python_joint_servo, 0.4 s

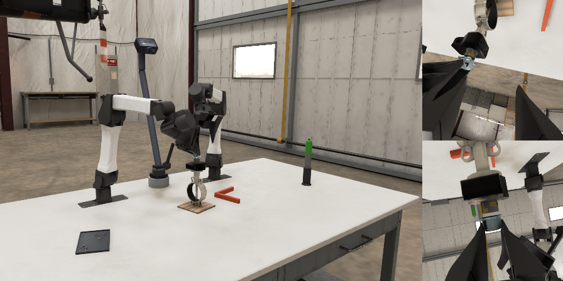R joints 24 9 85 62 28 -65, 344 -29 226, -19 88 -43, -98 -22 -2, 26. L joints 54 -8 87 62 114 36, 292 52 264, 67 -24 -71, 22 97 -12, 75. Camera 1438 -815 511, -77 61 -17, 62 79 2
right.servo_j([0.418, 0.162, 1.484, 1.086, 0.485, -1.137])
right.gripper.move(0.026)
left.servo_j([0.950, -0.142, 1.519, 1.076, 1.987, 0.629])
left.gripper.move(0.075)

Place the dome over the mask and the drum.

right.servo_j([0.418, 0.175, 1.491, 1.085, 0.482, -1.137])
right.gripper.move(0.016)
